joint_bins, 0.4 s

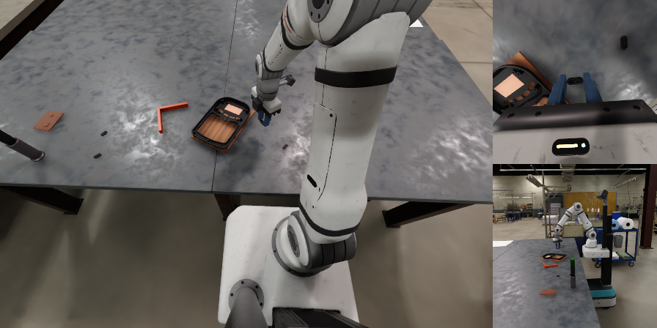R joints -14 22 119 0 39 -111, 491 107 84, -1 0 -100, -82 -57 1, 28. Torso joints 405. Base. Camera -12 153 658, 48 2 -88, 4 -100 0

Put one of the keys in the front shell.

103 155 84 127 146 56 56 128 128 128 128
